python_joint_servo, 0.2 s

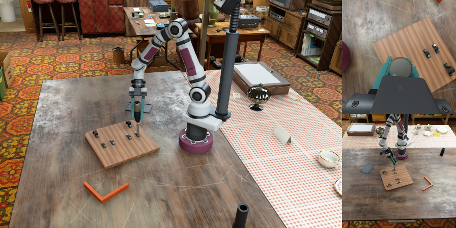R joints 83 19 125 -129 -64 60, 142 -252 146, 43 25 -87, 50 -86 0, 32. Camera 1142 506 932, -74 -42 -52, -51 86 3
arm.servo_j([1.448, 0.323, 2.178, -2.245, -1.113, 1.044])
arm.gripper.move(0.032)

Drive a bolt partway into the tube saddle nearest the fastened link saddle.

arm.servo_j([1.446, 0.327, 2.182, -2.246, -1.102, 1.037])
arm.gripper.move(0.000)
